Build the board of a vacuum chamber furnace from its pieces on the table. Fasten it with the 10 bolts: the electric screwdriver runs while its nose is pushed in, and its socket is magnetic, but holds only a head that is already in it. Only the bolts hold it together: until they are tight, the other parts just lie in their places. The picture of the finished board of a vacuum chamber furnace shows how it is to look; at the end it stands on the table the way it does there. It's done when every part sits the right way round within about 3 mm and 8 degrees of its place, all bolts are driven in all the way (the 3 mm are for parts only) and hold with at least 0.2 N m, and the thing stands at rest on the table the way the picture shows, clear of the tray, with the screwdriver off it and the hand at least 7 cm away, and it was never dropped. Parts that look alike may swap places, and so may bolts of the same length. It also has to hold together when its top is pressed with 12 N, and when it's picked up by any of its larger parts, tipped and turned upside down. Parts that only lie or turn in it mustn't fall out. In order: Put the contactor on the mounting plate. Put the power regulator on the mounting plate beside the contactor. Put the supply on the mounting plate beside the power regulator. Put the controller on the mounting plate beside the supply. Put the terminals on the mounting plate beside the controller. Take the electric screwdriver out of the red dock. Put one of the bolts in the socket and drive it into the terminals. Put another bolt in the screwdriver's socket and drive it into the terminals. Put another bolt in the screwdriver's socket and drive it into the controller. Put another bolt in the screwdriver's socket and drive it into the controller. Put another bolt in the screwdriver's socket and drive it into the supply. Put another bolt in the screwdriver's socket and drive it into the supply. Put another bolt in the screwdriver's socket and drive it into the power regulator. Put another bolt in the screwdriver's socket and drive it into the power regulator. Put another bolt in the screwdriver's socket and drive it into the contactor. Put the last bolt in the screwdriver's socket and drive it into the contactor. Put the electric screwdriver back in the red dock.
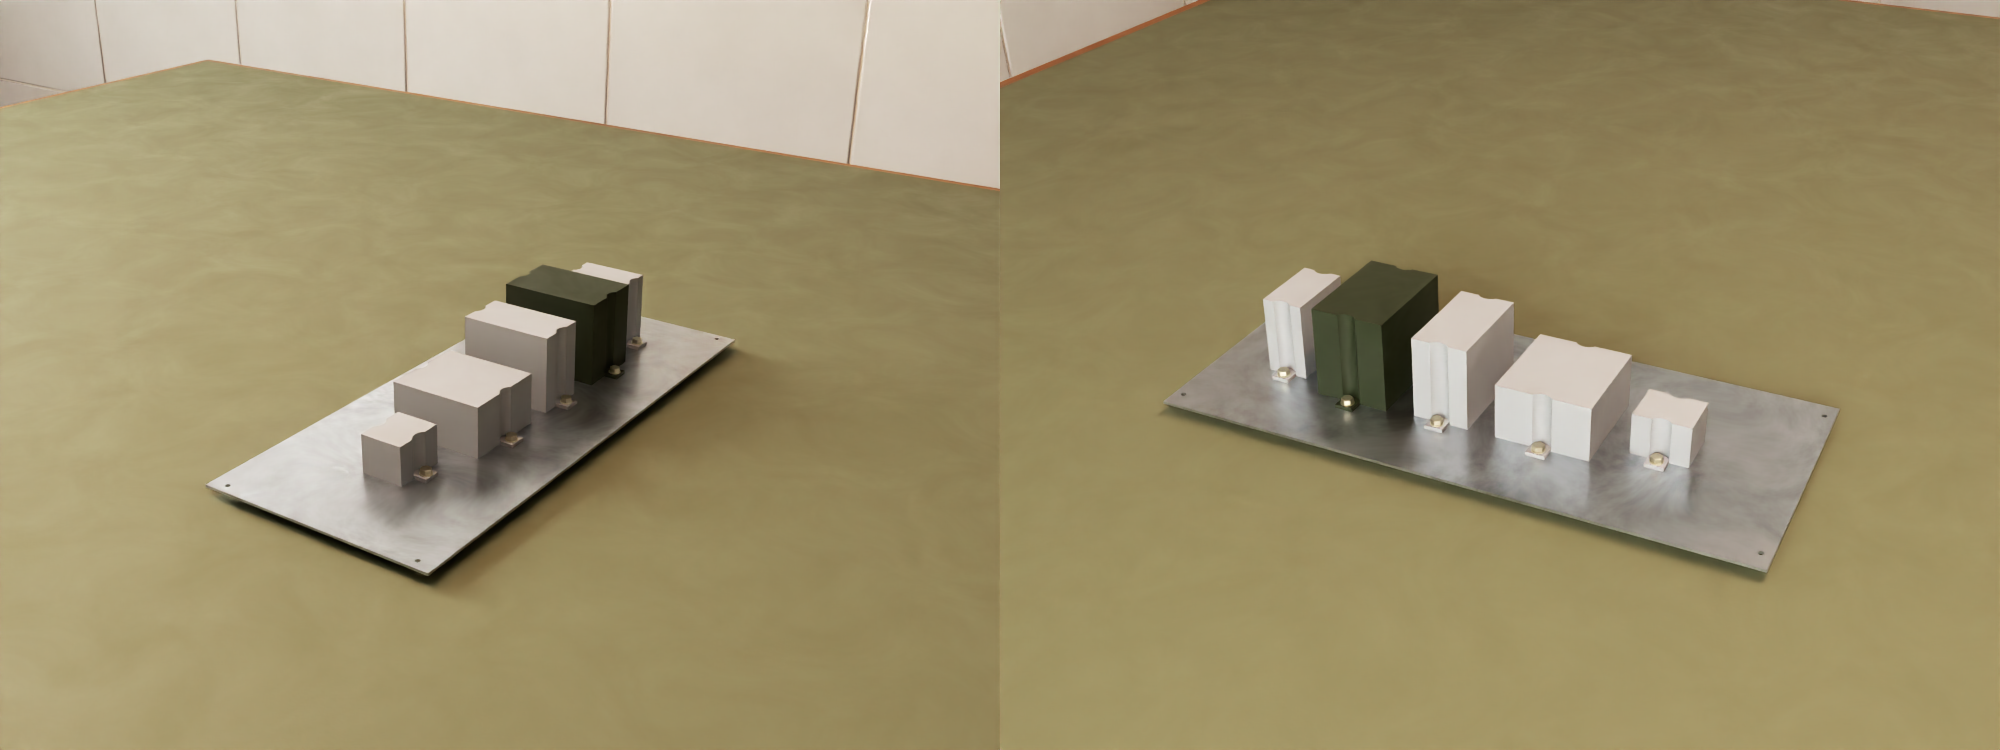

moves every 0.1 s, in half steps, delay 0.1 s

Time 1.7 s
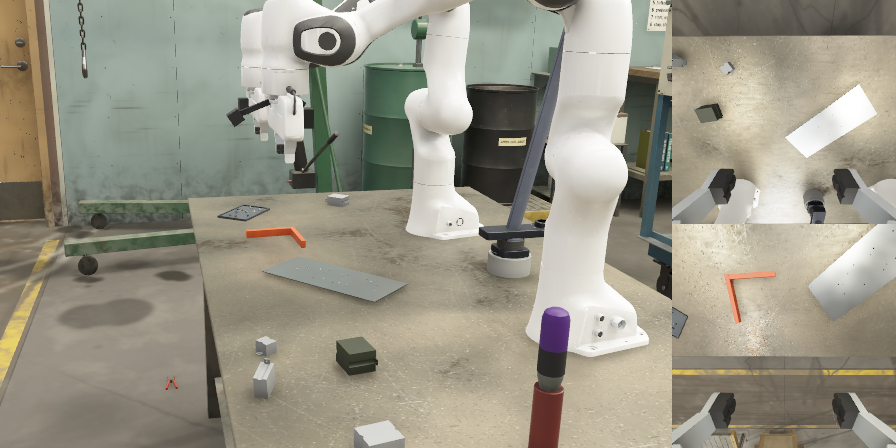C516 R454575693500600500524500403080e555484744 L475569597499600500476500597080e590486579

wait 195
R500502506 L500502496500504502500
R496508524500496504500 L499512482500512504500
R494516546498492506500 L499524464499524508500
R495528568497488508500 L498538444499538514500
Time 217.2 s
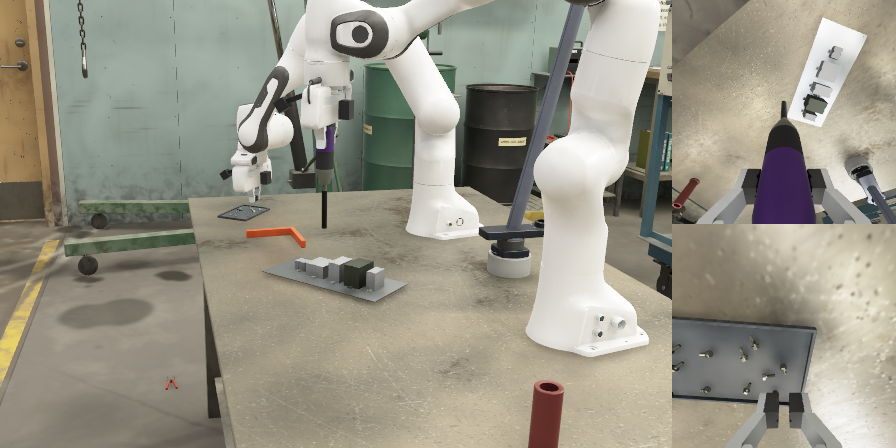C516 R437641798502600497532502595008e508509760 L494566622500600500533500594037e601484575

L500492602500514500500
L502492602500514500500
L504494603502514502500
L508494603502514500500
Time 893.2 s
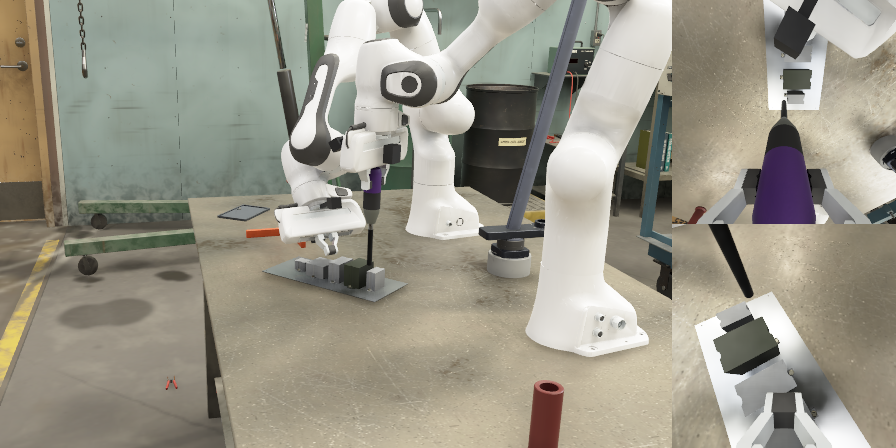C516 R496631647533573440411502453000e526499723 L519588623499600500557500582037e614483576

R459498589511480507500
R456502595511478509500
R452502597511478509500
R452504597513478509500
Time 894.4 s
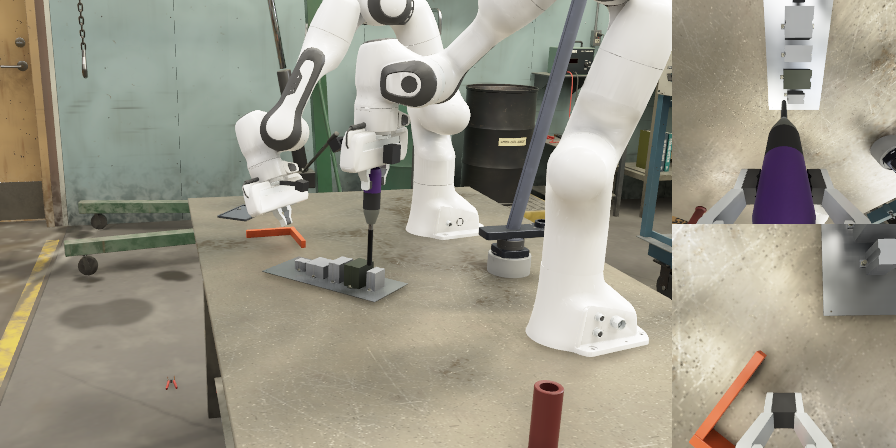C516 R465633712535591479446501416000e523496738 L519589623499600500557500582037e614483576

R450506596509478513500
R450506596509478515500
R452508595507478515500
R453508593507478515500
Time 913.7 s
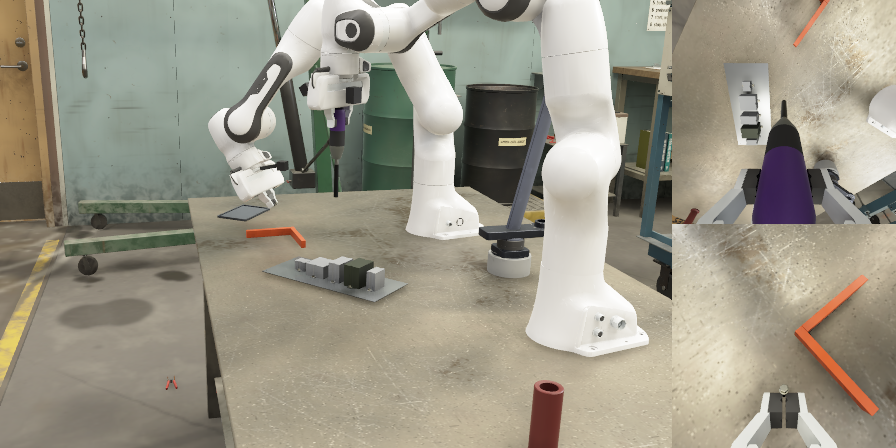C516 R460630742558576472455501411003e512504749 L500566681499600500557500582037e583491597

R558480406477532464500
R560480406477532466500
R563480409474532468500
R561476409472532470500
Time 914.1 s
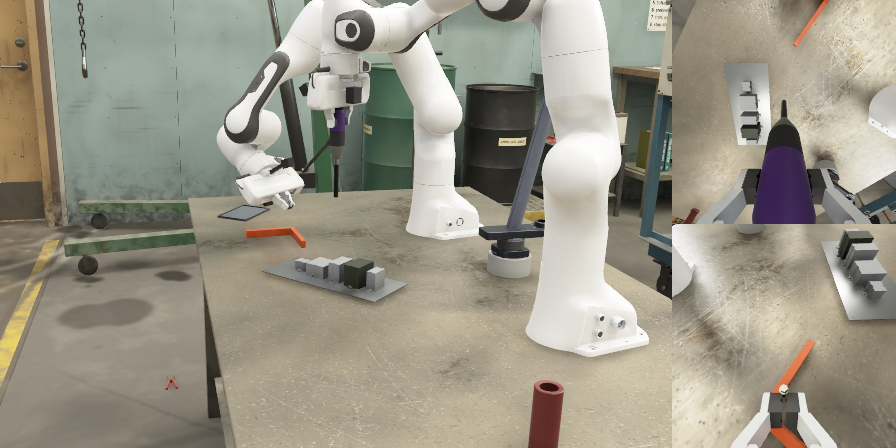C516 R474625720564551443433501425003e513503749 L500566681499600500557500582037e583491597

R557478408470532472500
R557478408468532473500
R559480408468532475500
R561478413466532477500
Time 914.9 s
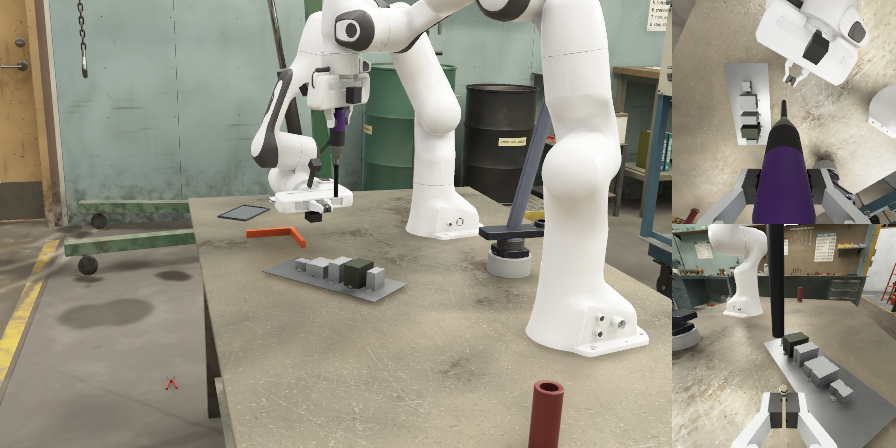C516 R498617684542502409409500458003e513503747 L500566681499600500557500582037e583491597

R521496468494506498500
R507498483
R502502494498502500500
R500500500
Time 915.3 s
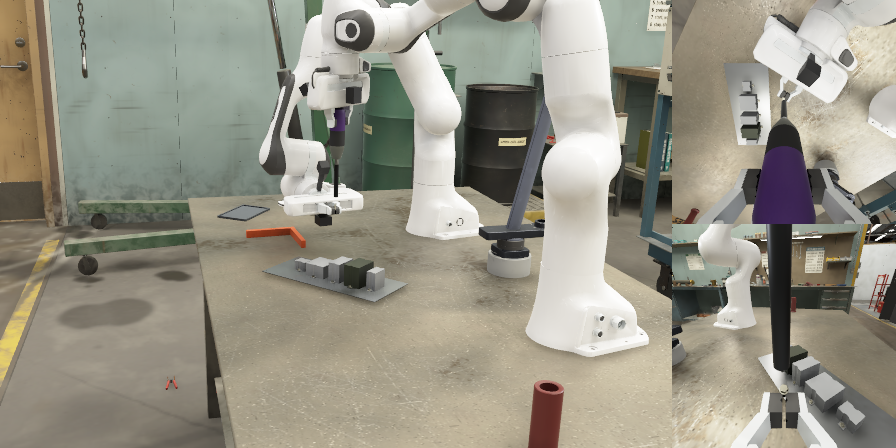C516 R499617681541500409409500459003e512504746 L500566681499600500557500582037e583491597

hold
hold
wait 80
L500500500
L498504500
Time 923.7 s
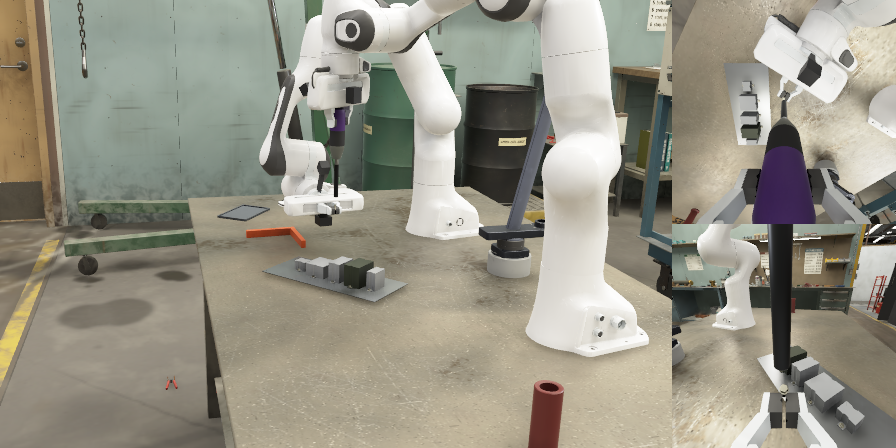C516 R499617681540500409409500460003e512504746 L500566681499600500557500582037e583491597

L496510498
L494514496
L494516496
L496514498
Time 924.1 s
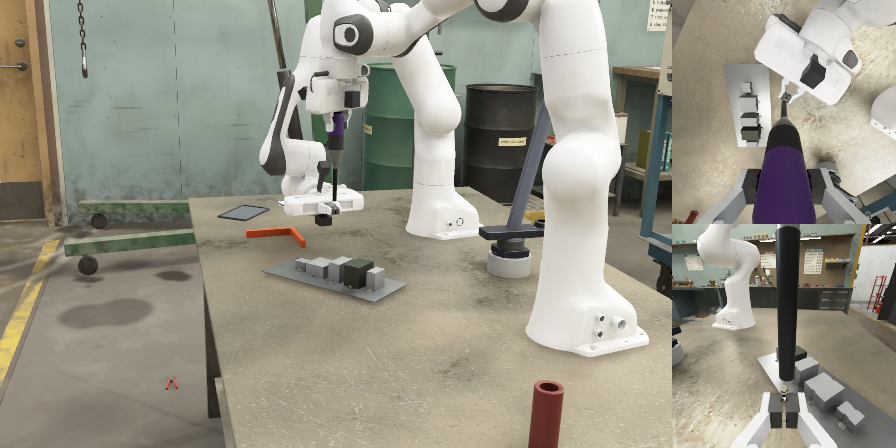C516 R499617681540500409409500460003e512504746 L499570680499600500557500582037e582491597

L498510500
L500508500
L500508500
L500508500
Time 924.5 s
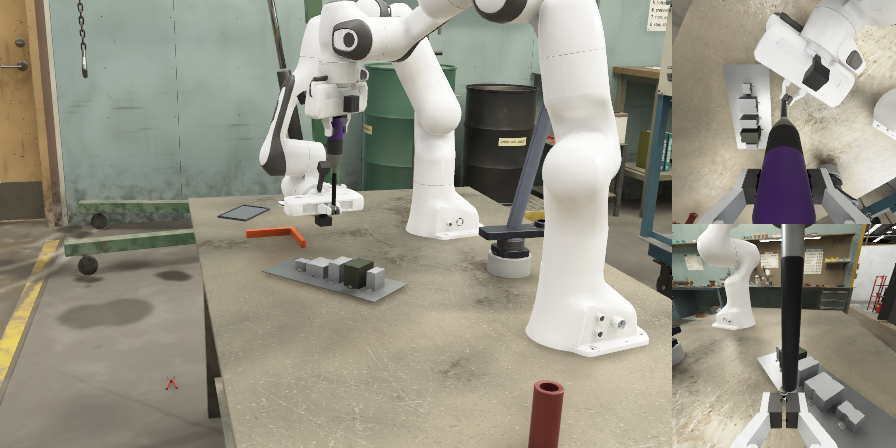C516 R499617681540500409409500460003e512504746 L499571681499600501557500582037e581491597

hold
L502504496
hold
L502504496
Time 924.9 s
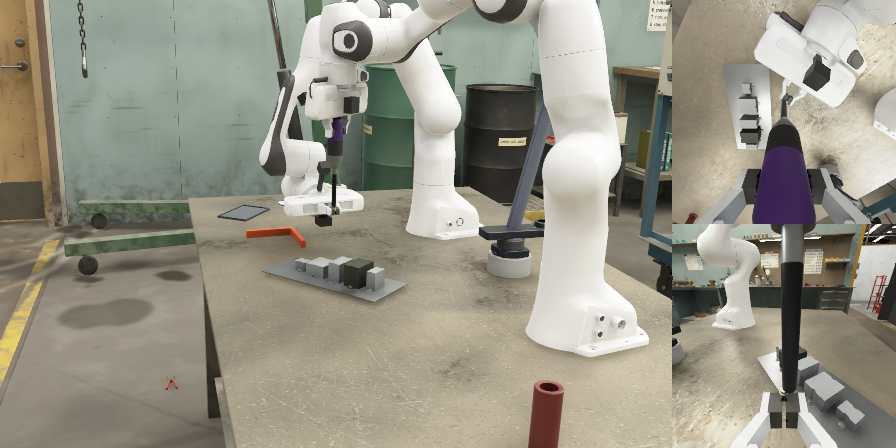C516 R499617681540500409409500460003e512504746 L499571680499600501557500582037e582491597

L502502498
L500496498
L500492500
L502484504
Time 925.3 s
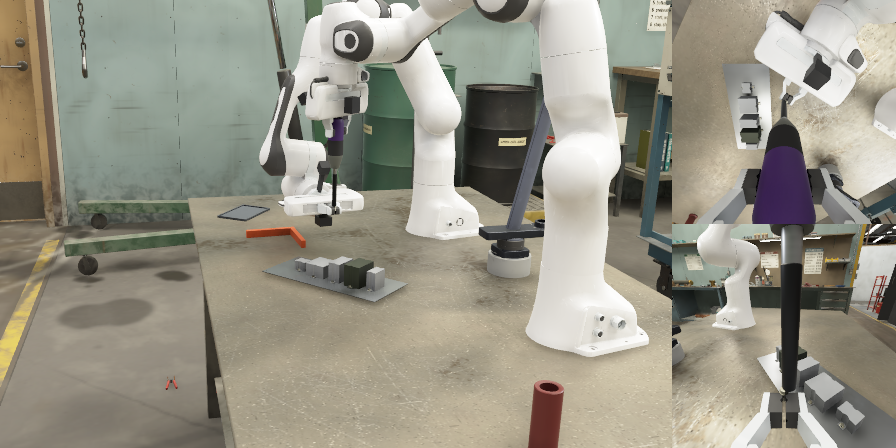C516 R499617681540500409409499460003e513504746 L499571680499600500557500582037e582491597

L504480506
L502478506
L500484504
hold
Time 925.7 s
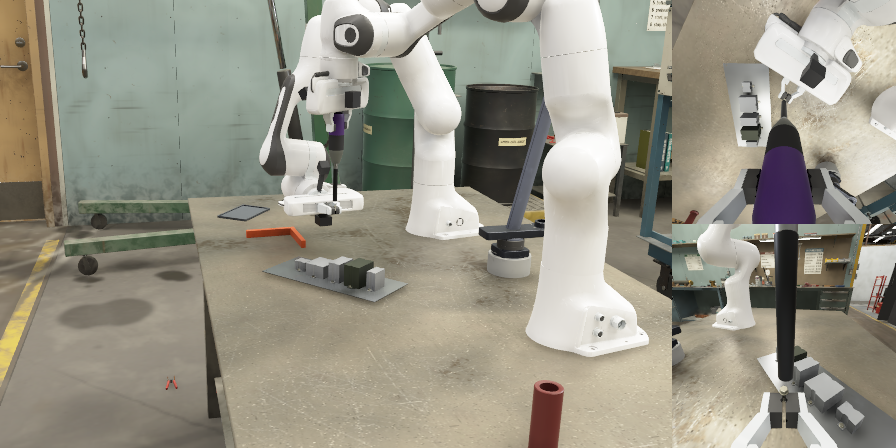C516 R499617681540500409409500460003e512504746 L500567681499600500557500582037e582491597

hold
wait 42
L500500500
L502508500
L502514500
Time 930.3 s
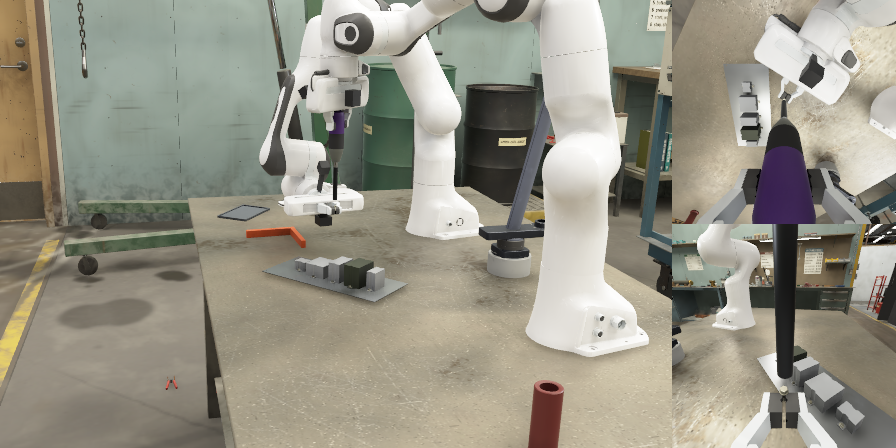C516 R499617681540500409409500460003e512504746 L500568681499600501557500582037e582491597

L502514500
L500510500
L500510500
L500510500
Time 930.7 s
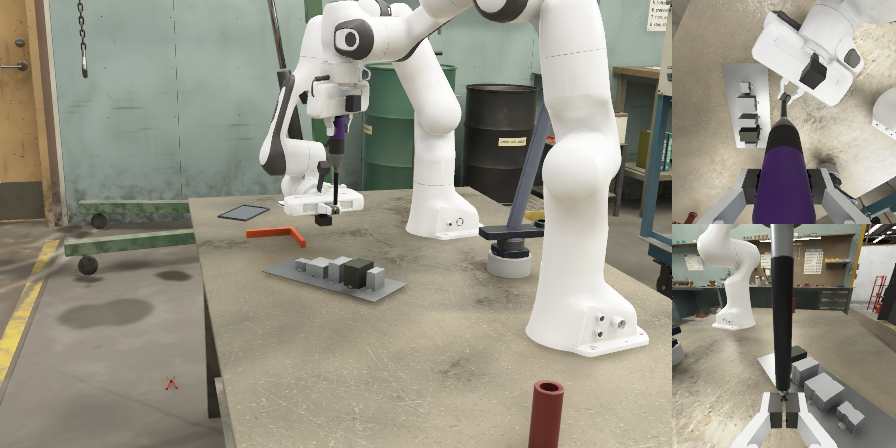C516 R499617681540500409409500460003e512504746 L500571681499600500557500582037e582491597

L500510500
L500512498
L500512498
L500512498
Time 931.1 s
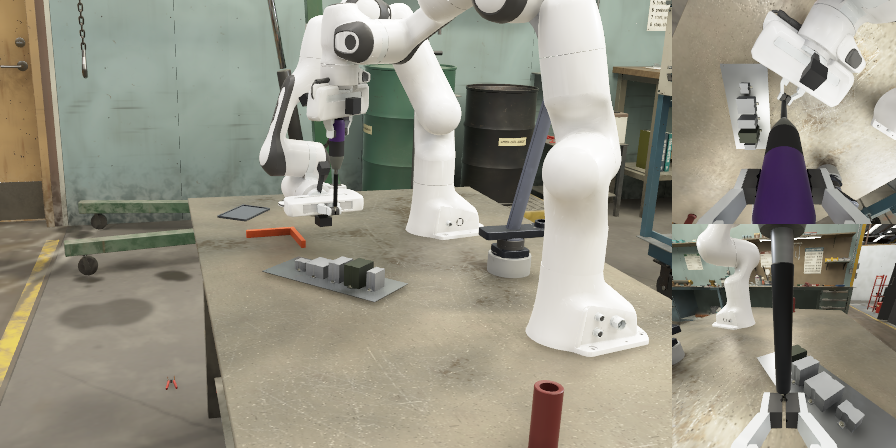C516 R499617681540500409409500460003e512504746 L500572681499600501557500582037e582491597

L500510498
hold
hold
L502506498
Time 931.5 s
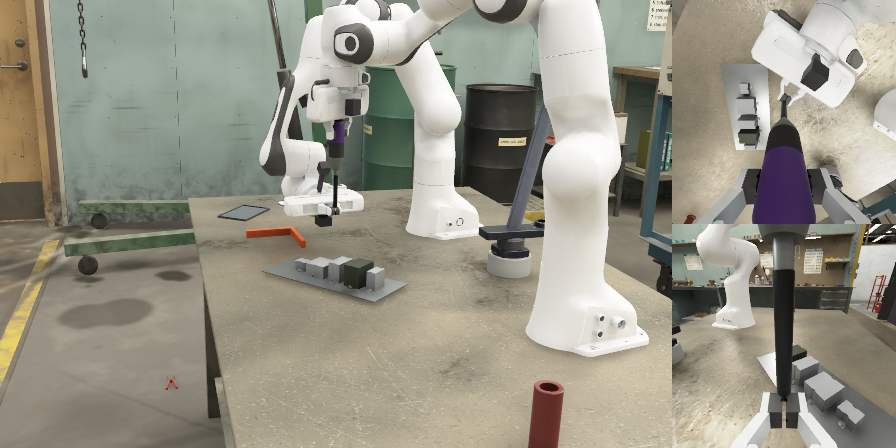C516 R499617681540500408408500460003e512504746 L500573681499600501557500582037e581491597

L500500498
L500498498
hold
hold
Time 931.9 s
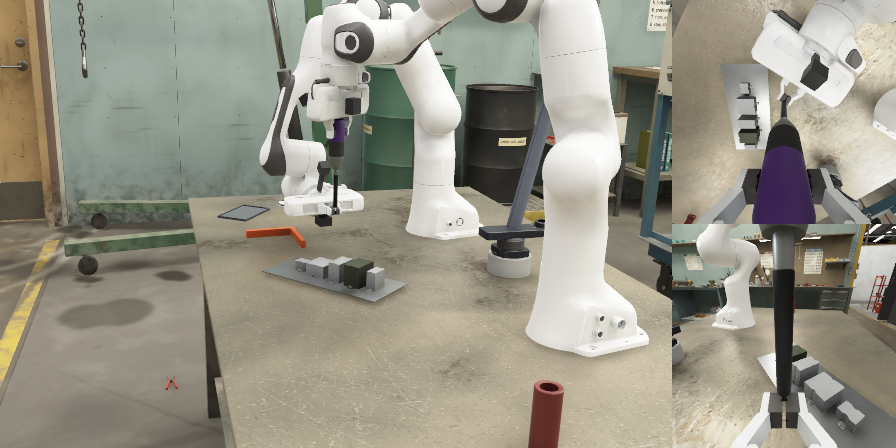C516 R499617681540500409409500460003e512504746 L500572681499600501557500582037e582491597

hold
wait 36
R500498500500500500507
hold
hold
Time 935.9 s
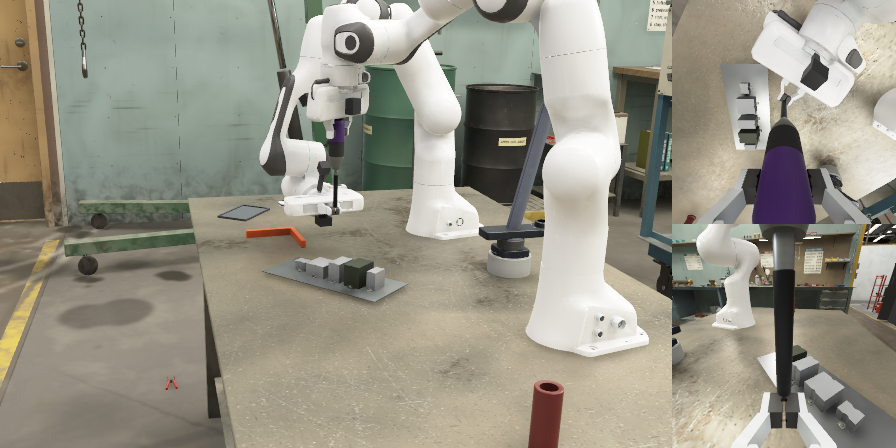C516 R499617681540500409409500460009e512504746 L500572681499600501557500582037e582491597

hold
R500498504 L500496500
R495498512 L500486500
R492500521 L500476502
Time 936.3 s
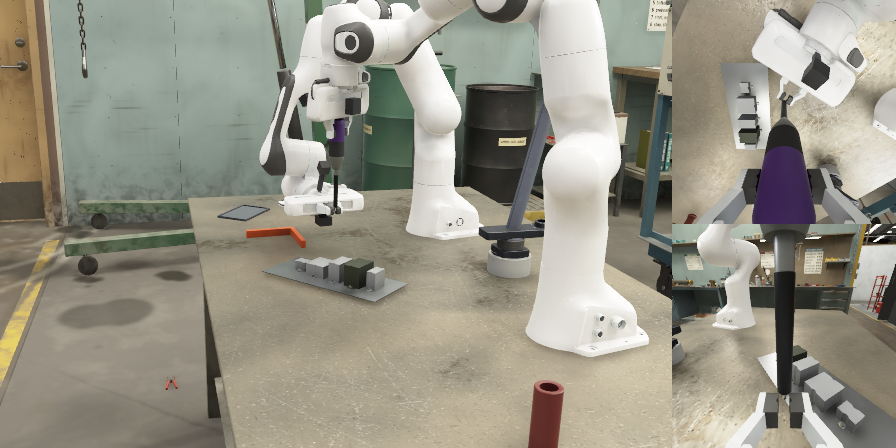C516 R499617682540500409409500460009e513503747 L500571680499600500557500582037e582491597

R490502523 L500470504
R492500521 L500472504
hold
L500494500
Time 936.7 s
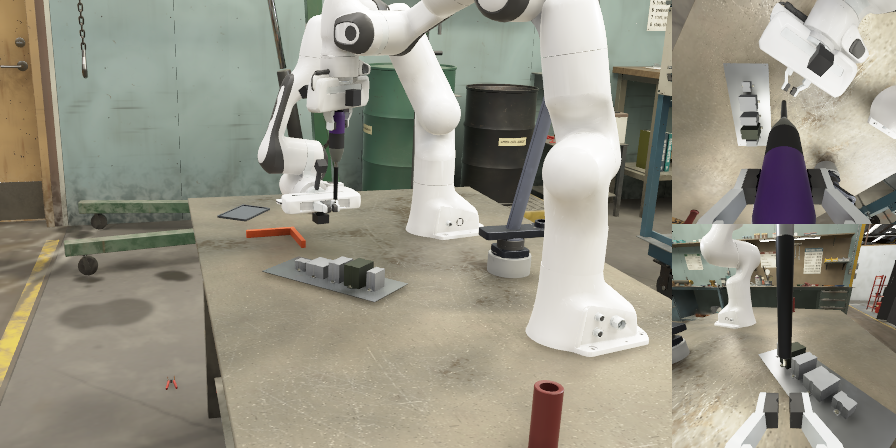C516 R498617686540500408408500460009e512504748 L500567681499600500557500582037e583491597

hold
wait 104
R500500502 L502498498
R498504504502500500500 L511504485
R496508502506500500491 L521510466
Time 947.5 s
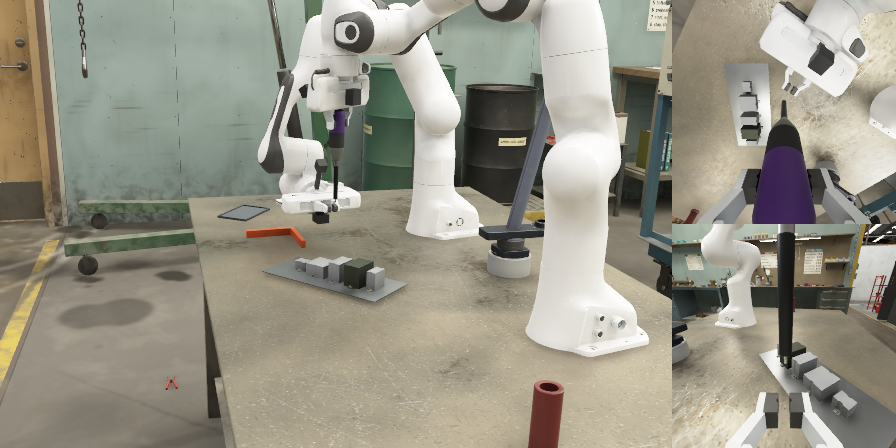C516 R498617686540500409409500460009e512504748 L500567681499600500557500582037e584490596

R497512484514500505500 L532516444
R499514464523500510500 L540520431
R505516438533498515500 L546524423
R508518420541498517500 L546526419
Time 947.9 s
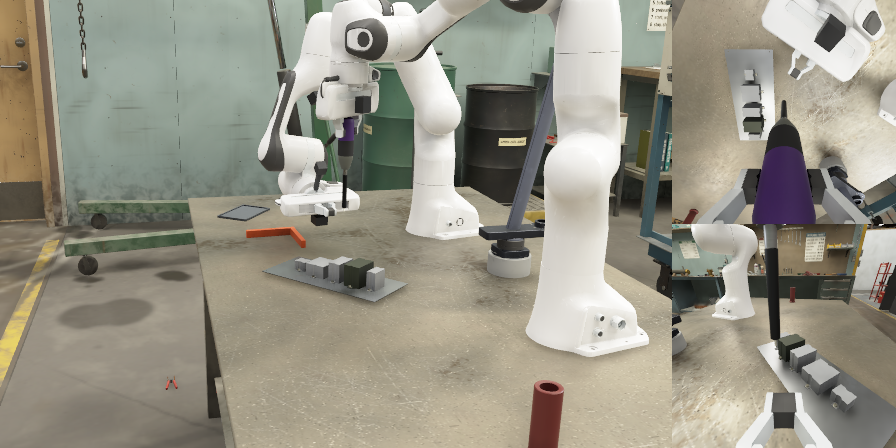C516 R497620681540514410409501459000e517500743 L508571668499600501557500582037e595486589

R517518411545498520500 L548526420
R521518411544500522500 L550528420e559490461
R523516412544500522500 L552526420
R525516416545500520500 L550528422
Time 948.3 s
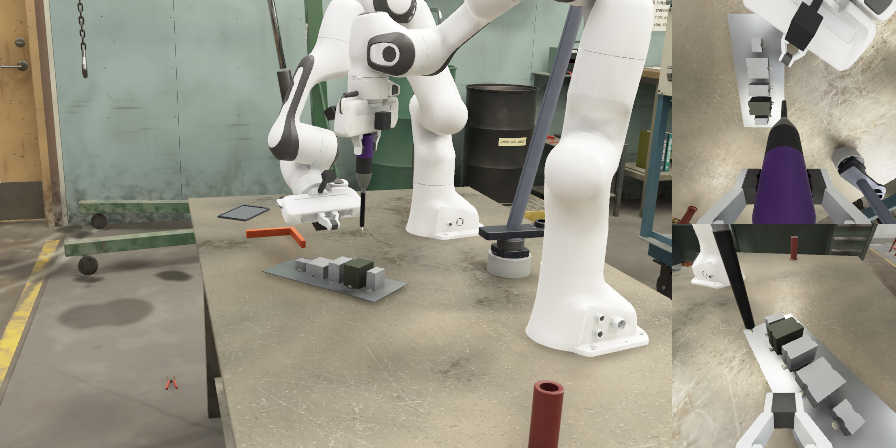C516 R500624662538546420409501458000e528495732 L518578650499600501557500582037e609483580

R522520425539500517500 L541530433
R517522441529500514500 L532538446
R509520463519500510500 L521542466
R506516480509500507500 L512544481
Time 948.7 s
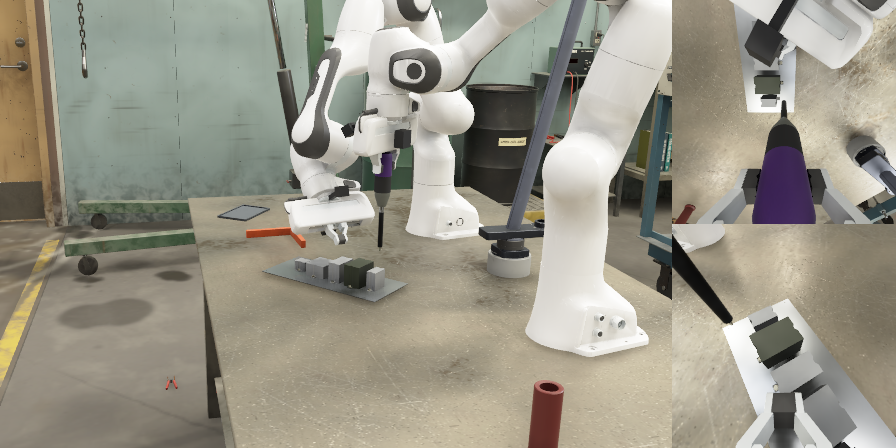C516 R504628648532568434409502458000e531496724 L527586637499600501557500582037e616483576

R500512494 L505544492
L500542498
R500500500 L500534500
L500522500
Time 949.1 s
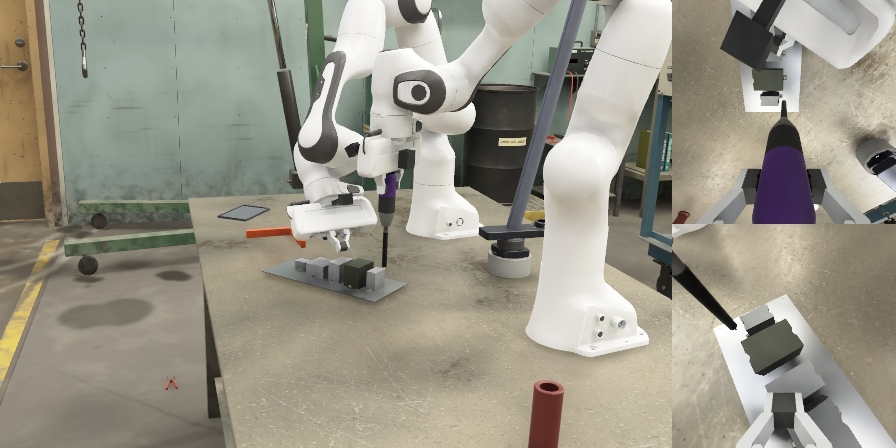C516 R505630646531571436409502458000e530497723 L528596635499600500557500582037e611483578

L500510500
hold
hold
L500498500
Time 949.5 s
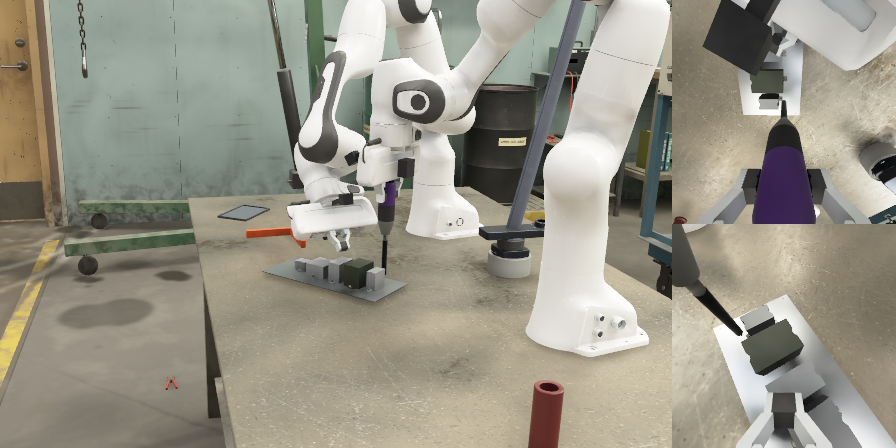C516 R505630646531571436409502458000e530497723 L527598635499600500557500582037e610483579

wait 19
L496500498
L494502494
L494504494
L494504494
L496506496
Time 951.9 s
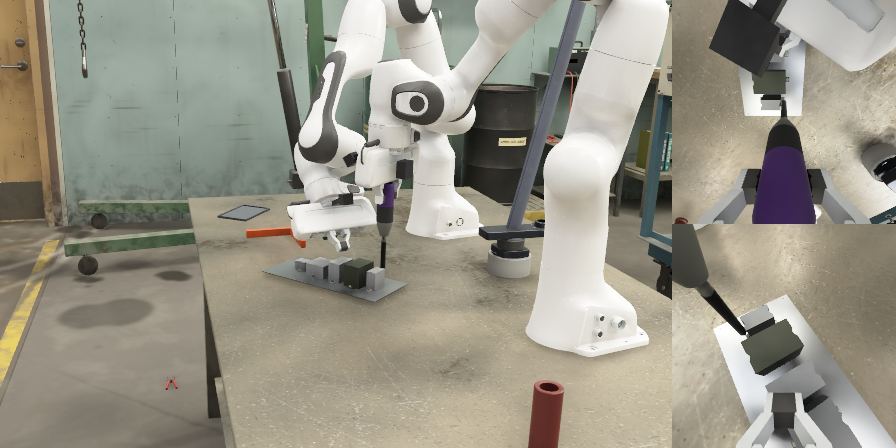C516 R505630646531571436409502458000e530497723 L526599634499600500558500582037e609483579

L498504498
L500504500
L498504500
L500506500
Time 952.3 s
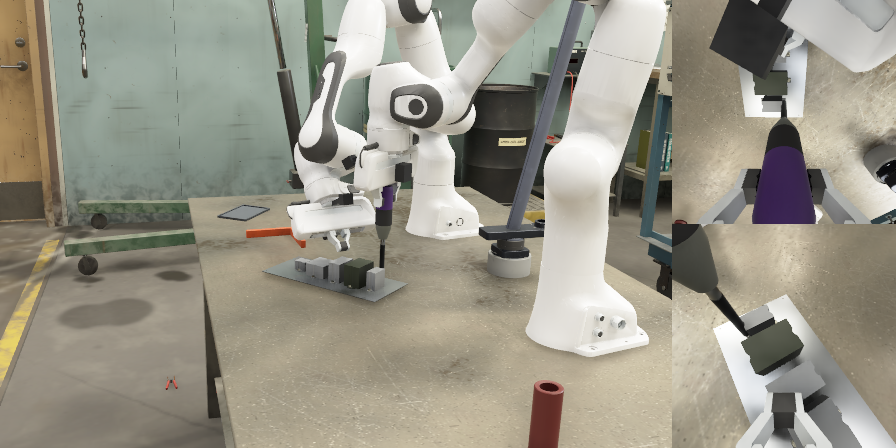C516 R505630646531571436409502458000e530497723 L526601634499600501557500582037e608483580

L502504500
L502504500
L502504500
L502504500
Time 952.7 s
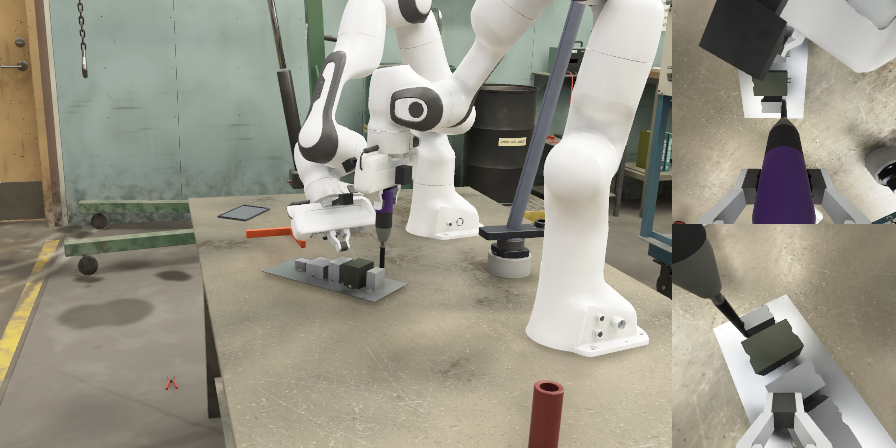C516 R505630646531571436409502458000e530497723 L526602634499600500557500582037e607483580

L502504498
hold
hold
hold
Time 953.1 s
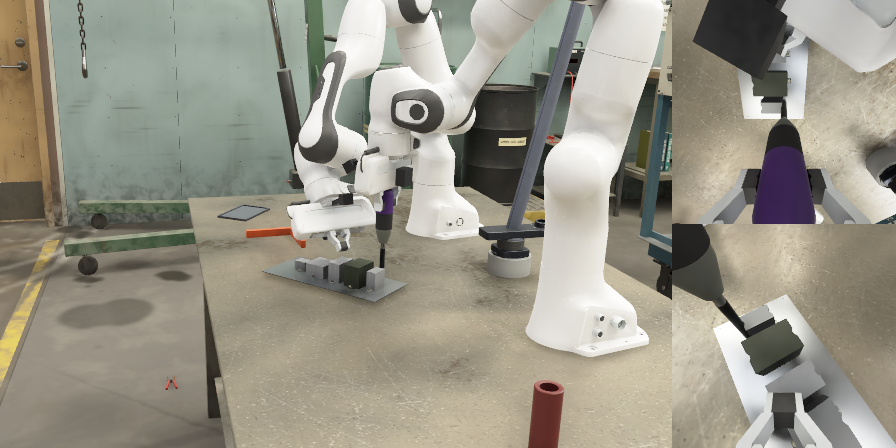C516 R505630646531571436409502458000e530497723 L526602634498600501557500582037e607483580

hold
L500504500
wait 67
R500502500
R500506500 L500504500
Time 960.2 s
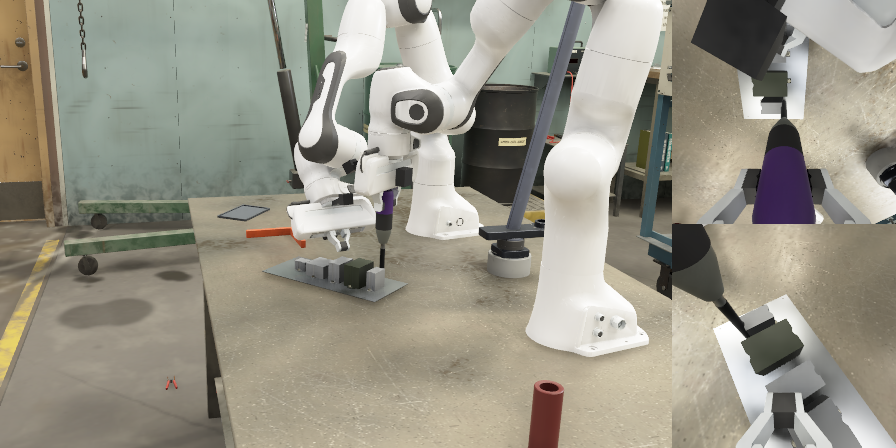C516 R505630646531571436409502458000e530497722 L526602634499600501557500582037e607483580

R500510500 L500506500
R500512500
R500510500
R500508500 L500506500
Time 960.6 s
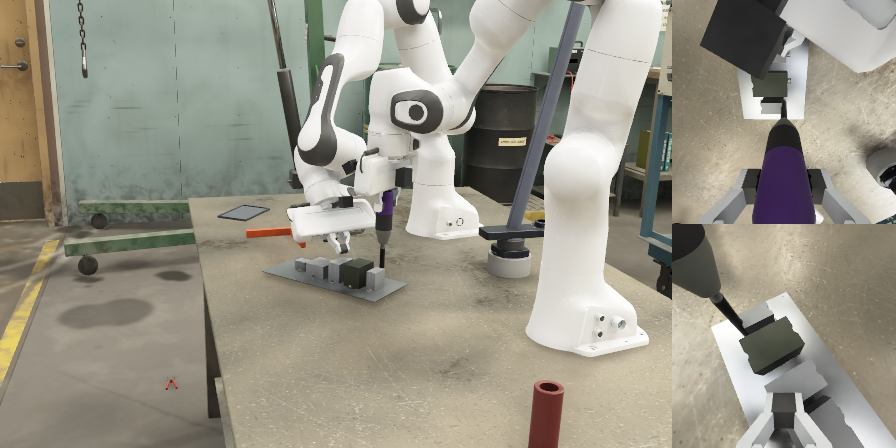C516 R505633646531571436409502458000e529498722 L526603634499600500557500582037e606483581

R500504498
R500504498
R500504498
R500506500 L502506500
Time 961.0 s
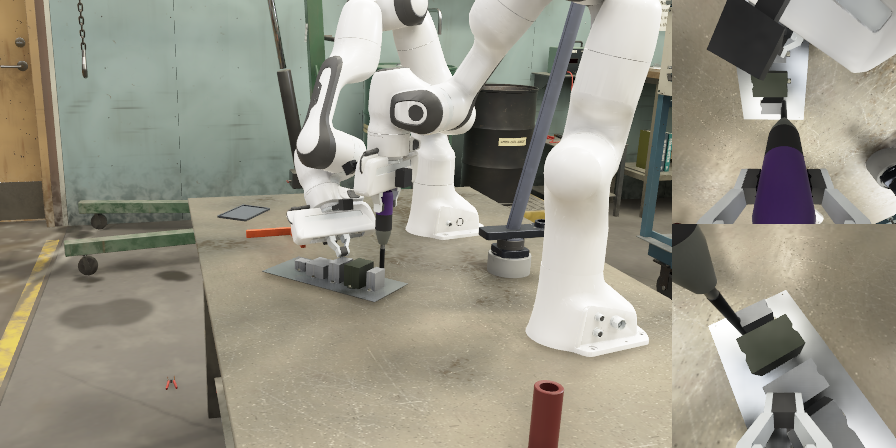C516 R505633646531571436409502458000e528499721 L526603634499600500557500582037e606483581

hold
R500506500
hold
hold
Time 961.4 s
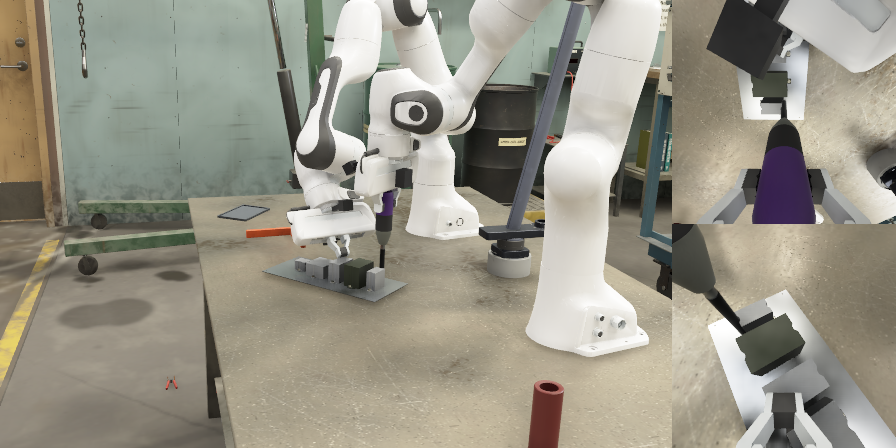C516 R505633646531570436409501458000e528499721 L526603634499600500557501582037e606483581

L502506500
hold
hold
hold
